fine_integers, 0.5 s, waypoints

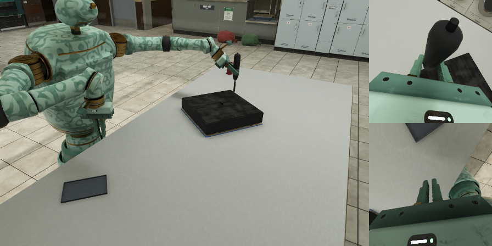R 400 -200 888, 0 0 -100, -87 -50 0, 9. L 664 547 954, 72 27 -65, 35 -94 0, 35. Base. Camera 1084 -761 1407, -43 75 -50, 87 49 0
40040,-19995,88825,-27201,15692,-26,931,66427,54723,95412,-26780,-4875,-12439,3478,0,0,0

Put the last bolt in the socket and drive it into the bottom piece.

40014,-20002,88838,-27200,15688,-30,966,66291,54600,95421,-26729,-4882,-12519,2578,1,2,-1
